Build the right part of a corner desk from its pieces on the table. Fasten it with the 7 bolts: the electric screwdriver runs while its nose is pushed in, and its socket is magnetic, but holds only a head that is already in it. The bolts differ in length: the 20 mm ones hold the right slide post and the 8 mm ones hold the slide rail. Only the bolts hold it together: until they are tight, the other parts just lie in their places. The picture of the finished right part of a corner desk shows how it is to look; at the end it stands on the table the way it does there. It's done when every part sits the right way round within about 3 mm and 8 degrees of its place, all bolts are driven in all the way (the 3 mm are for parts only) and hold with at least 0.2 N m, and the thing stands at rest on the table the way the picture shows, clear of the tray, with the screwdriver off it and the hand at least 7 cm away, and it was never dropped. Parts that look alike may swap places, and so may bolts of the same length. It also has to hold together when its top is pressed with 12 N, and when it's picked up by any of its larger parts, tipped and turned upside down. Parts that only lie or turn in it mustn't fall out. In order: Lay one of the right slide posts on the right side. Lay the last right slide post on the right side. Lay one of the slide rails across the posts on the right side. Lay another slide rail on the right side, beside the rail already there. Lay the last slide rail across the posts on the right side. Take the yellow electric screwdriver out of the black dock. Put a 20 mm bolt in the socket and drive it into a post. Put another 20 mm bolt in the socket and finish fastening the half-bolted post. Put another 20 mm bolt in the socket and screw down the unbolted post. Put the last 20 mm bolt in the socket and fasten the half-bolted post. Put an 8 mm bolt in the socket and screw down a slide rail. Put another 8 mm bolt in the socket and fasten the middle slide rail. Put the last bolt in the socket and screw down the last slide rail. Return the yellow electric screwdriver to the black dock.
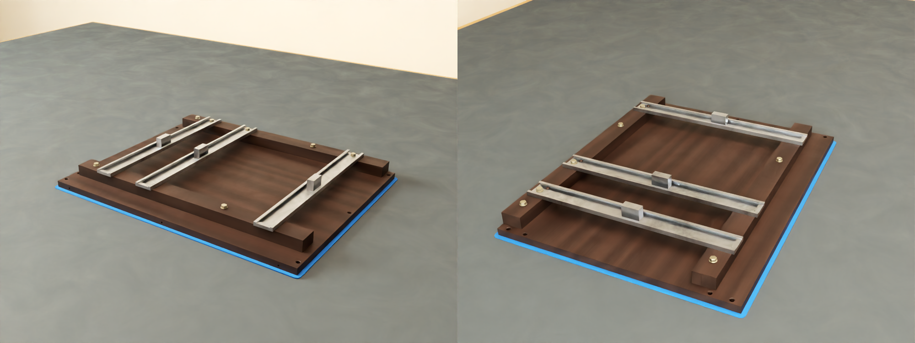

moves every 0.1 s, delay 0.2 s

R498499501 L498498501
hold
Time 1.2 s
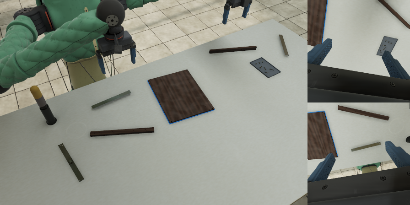C550 R470660428500600500412500452110e357659414 L599668521500600499588500548110e574667633

hold
R499498500 L499498500
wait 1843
R498499501
hold
hold
hold
L498499500e501496497
hold
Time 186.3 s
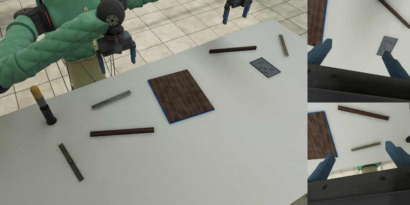C550 R470660428500600500412500452110e357659414 L599668521500600499588500548110e574667633

L498498501e501494498
hold
Le501492499
Le500491499
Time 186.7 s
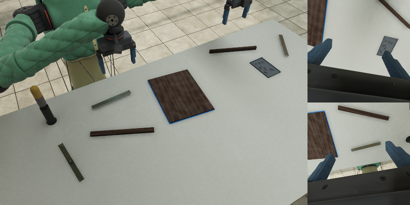C550 R470661428500600500412500452110e356658414 L599668521500600500588500548110e574665634

Re503497499
hold
R499498500e502495499 Le501491498
Le501490499
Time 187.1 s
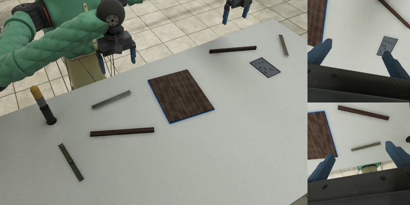C550 R470661428500600500412500452110e356656413 L599668521500600499588500548110e573661636

Le501486499
Le501488500
Le501487499
Le500486499
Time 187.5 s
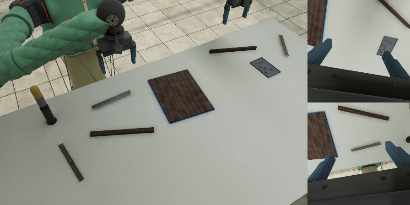C550 R470661428500600500412500452110e354652412 L599668521500600499588500548110e573656638

Re503497499 Le500486499
L499498500e501485499
Le501482499
L498499501e501483499
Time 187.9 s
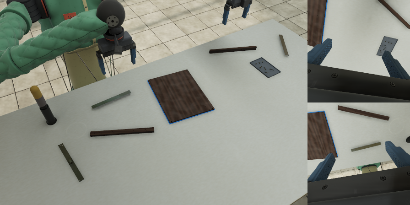C550 R470661428500600500412500452110e353650412 L599668521500600500588500548110e573652639

Le501483499
Le501482499
Le501481498
Le501481498
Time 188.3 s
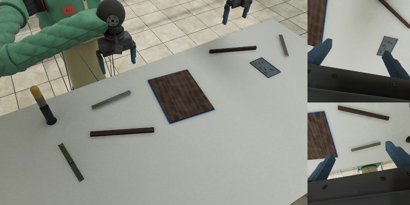C550 R470661428500600500412500452110e351644411 L599668521500600500588500548110e572642642

Le501480498
Le501480497
Le501480497
Re503492500 Le501479496
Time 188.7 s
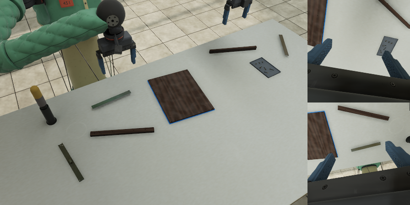C550 R470661428500600500412500452110e350639411 L599668521500600499588500548110e572634644

Re503492501 Le501479496
Re502491501 Le502479496
Re502491501 Le502479495
Re503491501 Le502480495
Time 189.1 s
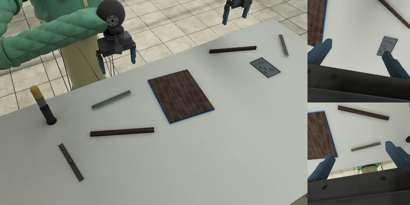C550 R470661428500600500412500452110e348635411 L599668521500600499588500548110e572625645

Re503491501 Le502479494
Re503491502 Le502479494
Re503491502 Le502480493
Re503491502 Le502480493
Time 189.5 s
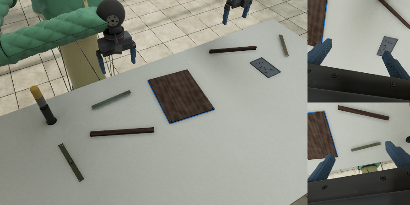C550 R470661428500600500412500452110e347630411 L599668521500600499588500548110e571617646

Re503491502 Le503480492
Re504491502 Le503481492
Re504492502 Le503482492
Re504493502 Le503483491
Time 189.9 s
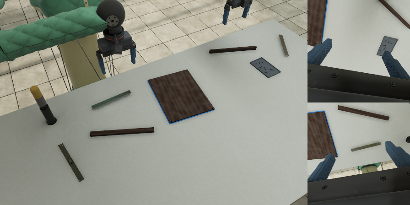C550 R470661428500600500412500452110e346625411 L599668521500600500588500548110e571608646

Re504492502 Le503483491
Le503483491
Le503485491
L499497501e503486490
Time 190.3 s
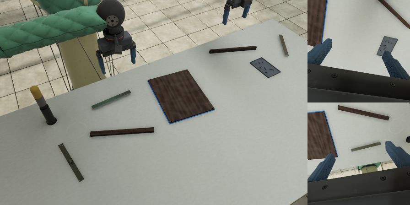C550 R470661428500600500412500452110e345621412 L599668521500600499588500548110e572601645

Le503487490
Le503488490
R498498501 Le503489490
L498497500e503489490
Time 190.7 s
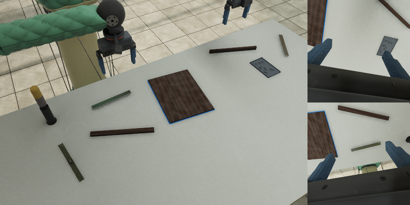C550 R470661428500600500412500452110e345618412 L599668521500600499588500548110e572596645

hold
Re506496502 Le503492490
hold
Le503491490
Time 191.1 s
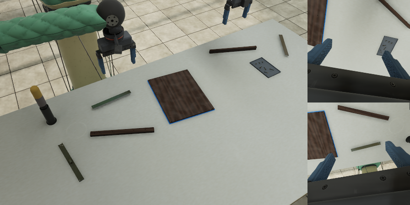C550 R470661428500600500412500452110e345616412 L599668521500600499588500548110e572592644

hold
Le503494490
hold
hold
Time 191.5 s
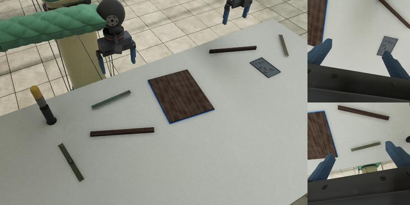C550 R470661428500600500412500452110e344614413 L599668521500600499588500548110e572589644

hold
hold
hold
hold
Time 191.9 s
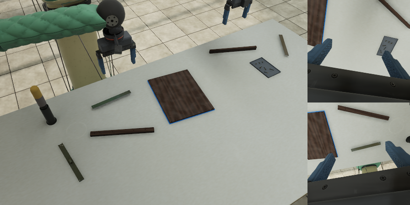C550 R470661428500600500412500452110e344613413 L599668521500600499588500548110e572588644

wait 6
B500501500
B500506500
B500513500
B500520500
R501498502 B500528500
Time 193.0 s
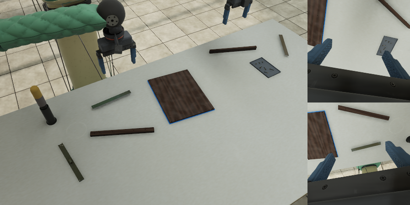C550 R471661429500600500412500452110e346613413 L599667521500600499588500548110e573588645

B500533500
B500539500
B500543500
B500545500
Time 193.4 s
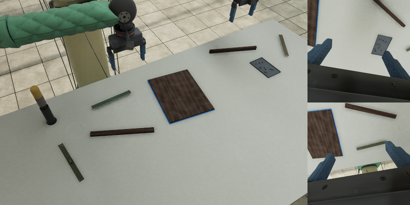C550 R483660435500600500412500452110e360613421 L611668528500600499588500548110e586588652

B500546500
B500547500
B500547501
B500545501
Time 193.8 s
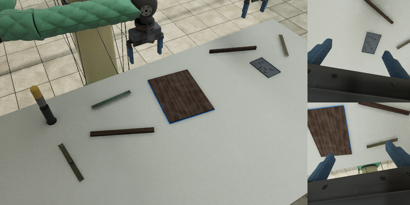C550 R497660443500600500412500452110e372613428 L626668536500600499588500548110e599588659

B500540500
B500537500
B500531500
B500525500
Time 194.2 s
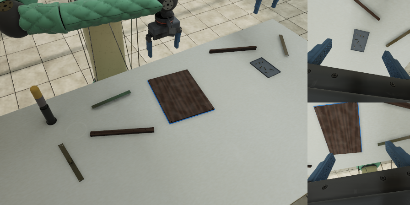C550 R516660453500600500412499452110e391613439 L645668546500600499588500548110e619588670

B500517500
B500509500
hold
hold
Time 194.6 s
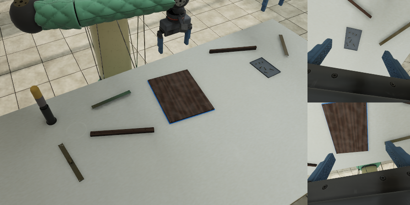C550 R524660458500600500412500452110e398613442 L653668551500600499588500548110e626588673

hold
hold
hold
hold
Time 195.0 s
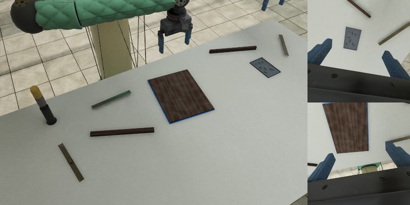C550 R523660458500600500412500452110e398613443 L652667550500600499588500548110e626588674

L499498501
hold
hold
hold
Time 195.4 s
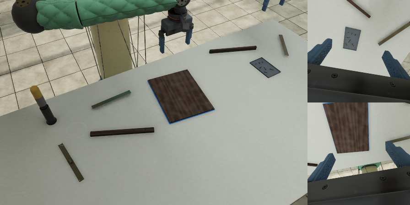C550 R524660458500600500412500452110e398613443 L653668551500600499588500548110e626588674

hold
hold
hold
hold
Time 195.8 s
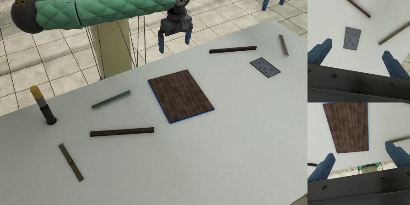C550 R524660458500600500412500452110e398613443 L653668550500600499588500548110e626588674

hold
hold
hold
hold
hold
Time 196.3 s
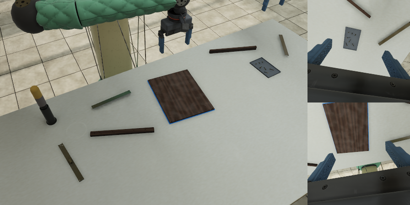C550 R524660458500600500412500452110e398613443 L653668551500600499588500548110e626588674

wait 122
R497500500
R493505495500503500500
R487511489500508500488
R479518483500517500500
R473523479500525499478
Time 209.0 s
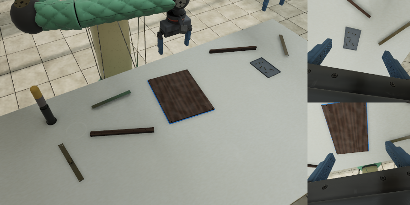C550 R522663456500600500410500457110e396614443 L653668551500600499588500548110e626588674

R469528476499530499500
R467529475499532500490
R468531474500533500500
R470530474500532499491
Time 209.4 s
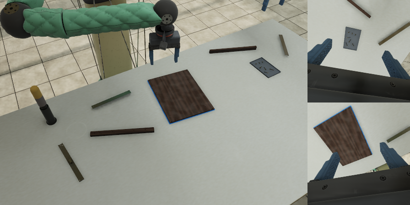C550 R509675445500600499400500498078e383621444 L653667551500600499588500548110e626588674

R470530474500531500500
R469530474500532500493
R469531474499533500500
R469532475499532499494
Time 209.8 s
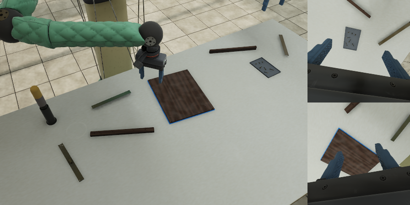C550 R497688434500600500410500544062e371627447 L653668551500600499588500548110e626588674

R470532475500532499500
R470530476500532500500
R470532476500533500500
R471533476499533500500
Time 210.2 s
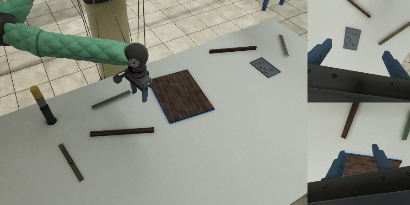C550 R485702423500600500441500581056e362633451 L653668551500600499588500548110e626588674

R475531478499531500500
R480528482499526499500
R485524488500518499500
R491516494500509500500
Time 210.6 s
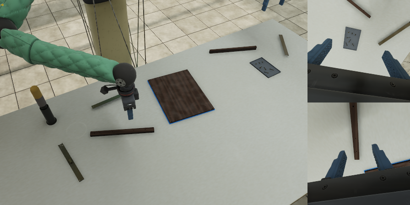C550 R475715414500600499479500598056e357638454 L653668551500600499588500548110e626588674

R495508498
hold
R499499501
hold
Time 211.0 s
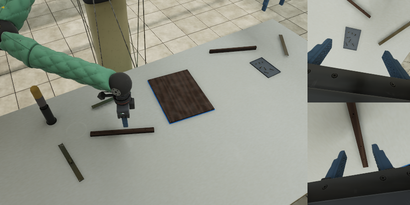C550 R472721412499600500491500600056e356641456 L653668551500600499588500548110e626588674

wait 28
R499502500500501500495
R499510500
R498519500500500499488
R498527500500500499500
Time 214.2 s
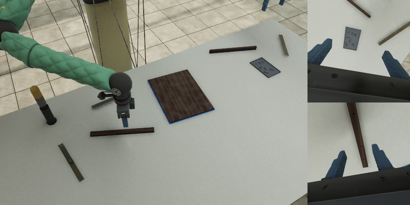C550 R472722412499600499492501600056e356642456 L653668551500600499588500548110e626588674

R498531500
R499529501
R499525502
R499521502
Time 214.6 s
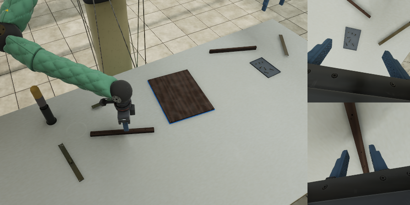C550 R472733412500600500492500600044e358646458 L653668551500600499588500548110e626588674

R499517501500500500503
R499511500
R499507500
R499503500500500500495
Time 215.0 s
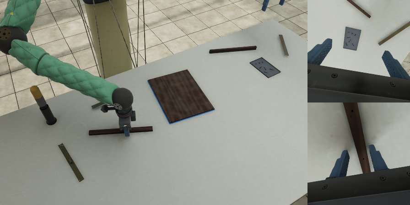C550 R472743412500600500492500600044e360650459 L653668551500600499588500548110e626588674

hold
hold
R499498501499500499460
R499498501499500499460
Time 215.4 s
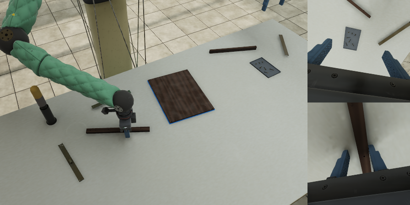C550 R472745412500600500492500600042e361651459 L653668551500600499588500548110e626588674

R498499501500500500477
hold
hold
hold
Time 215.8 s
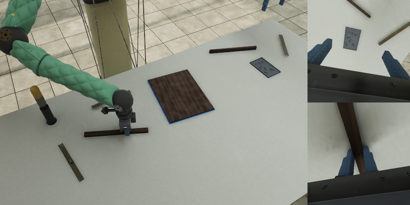C550 R472745412500600500492500600020e360651459 L653668551500600499588500548110e626588674

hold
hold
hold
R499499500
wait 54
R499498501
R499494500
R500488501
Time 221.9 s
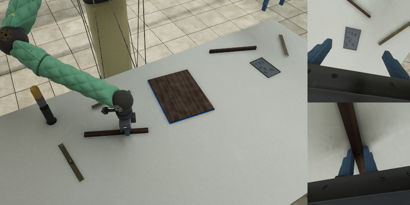C550 R472745412500600500492500600020e360651459 L653668551500600499588500548110e626588674

R503480505
R507473511500497500500
R513467519500489500500
R518466526500481500500
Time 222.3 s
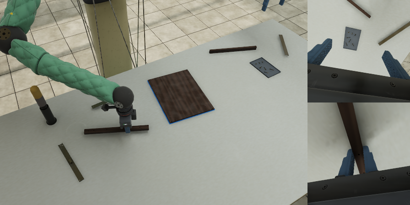C550 R474737414500600500490500599020e359648458 L653668551500600499588500548110e626588674

R521469532500476500500
R523471536500473500500
R523476538501472501500
R523478539501471500500
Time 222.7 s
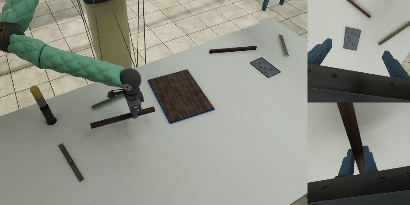C550 R483724428500600499457501590020e361644456 L653668551500600499588500548110e626588674

R524481541500470500500
R524482541500469500500
R526484542501468500500
R526486541501468500500
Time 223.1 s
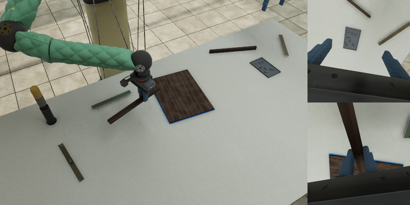C550 R493716444500600499422501563020e368641453 L653668551500600499588500548110e626588674

R526488540500468500500
R527490542500467500500
R526492541500467500500
R524493539500468500500
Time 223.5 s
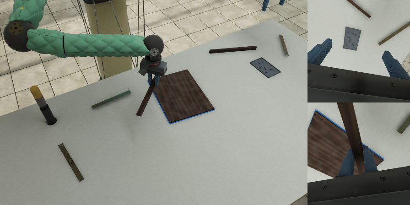C550 R505712462500600500402500519020e380639451 L653668551500600499588500548110e626588673

R522496535500469500500
R518498529500473500500
R512502521500481500500
R507504512500489500500
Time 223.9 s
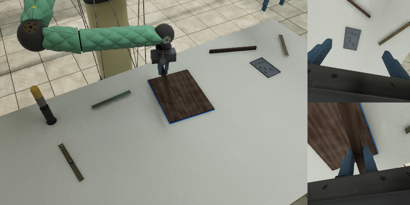C550 R515710477500600500403500474020e392638450 L653668551500600499588500548110e626588673

R503502505500495500500
R500499502
R498498501500500499500
R498499500
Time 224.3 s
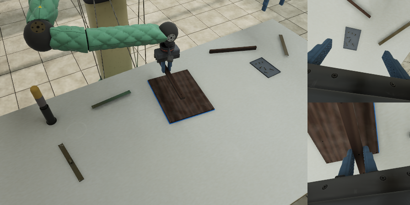C550 R517712480500600500407500464020e396638450 L653668551500600499588500548110e626588673

hold
hold
hold
hold
hold
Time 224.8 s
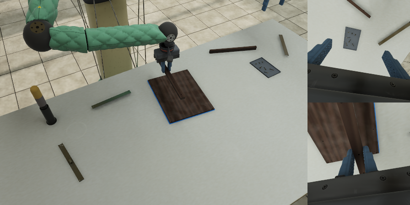C550 R517712480500600500407500464020e395638450 L653668551500600499588500548110e626588674

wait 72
R497502499
R492511497
R486521493
R481530489
R479536486
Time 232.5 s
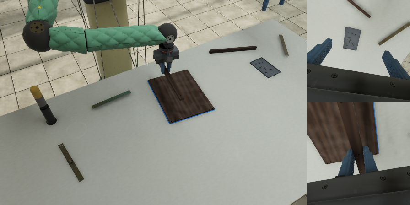C550 R515715479500600500407500465020e393640451 L653668551500600499588500548110e626588673

R480537487
R483535491500499500500
R489531495
R494525499
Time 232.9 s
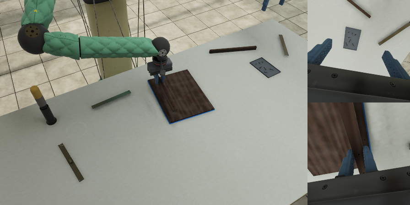C550 R507731473500600500407500464020e386645453 L653668551500600499588500548110e626588674

R497518500
R499511500
R499506500
R499503500
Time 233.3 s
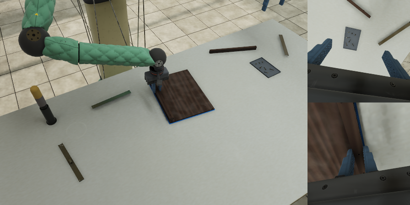C550 R506741472500600500407500464020e386649455 L653668551500600499588500548110e626588674

hold
R499501500
R499501501
R498501501
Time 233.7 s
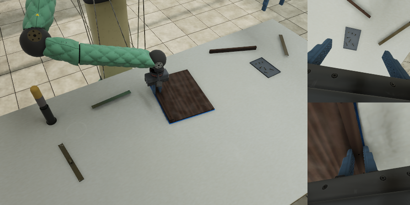C550 R506742472500600500407500464020e386649455 L653668551500600499588500548110e626588673

R498501500
hold
R498502499
R499502499
hold
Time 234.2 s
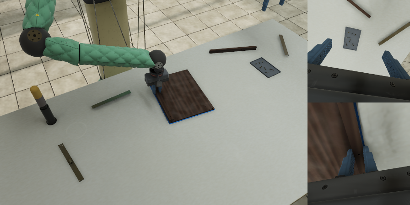C550 R506742472500600500407500464020e386649455 L653668551500600499588500548110e626588673

R500502500
R499502501
hold
R498503501
hold
